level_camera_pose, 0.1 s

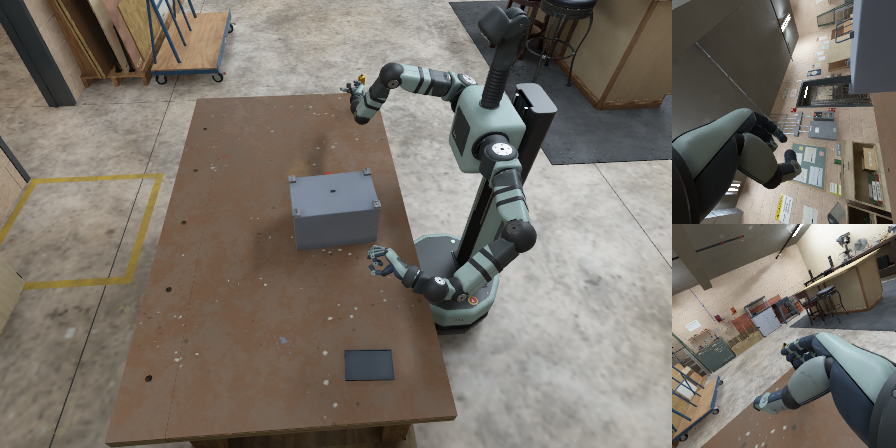R 60 1000 1728, -62 17 77, 77 -3 63, 66, tips 13 0 105, 17 79 106, 3 78 105, -10 79 102. L 91 970 718, -94 34 8, 18 68 -71, 6, tips 14 -26 91, 15 -53 92, 5 -37 62, -9 -34 55. Base. Camera 1251, 0 75 67, 100 0 0
R515750682438517577577497563066t500500500i500500500m500500500r500500500 L523743429406534508518568429006t500500500i500500500m500500500r500500500 B500500500

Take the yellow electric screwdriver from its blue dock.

R523755692448511585585497553066
